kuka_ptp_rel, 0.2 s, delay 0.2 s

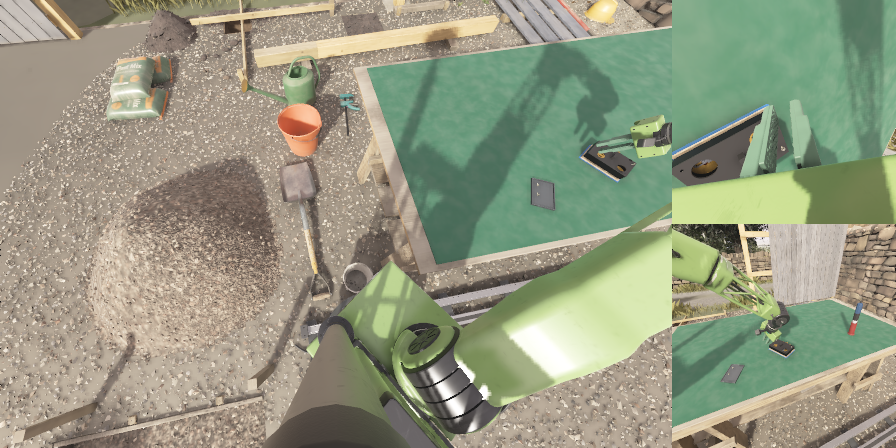R joints 8 55 77 36 58 -27, 1019 -19 71, 1 50 -86, 6 86 50, 16. Torso joints 578. Base. Camera -21 235 713, 25 26 -93, 72 -69 0

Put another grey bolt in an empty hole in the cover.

PTP_REL {A1 1.64, A2 -1.23, A3 6.94, A4 10.08, A5 0.40, A6 1.89}
GRIP(19.1)
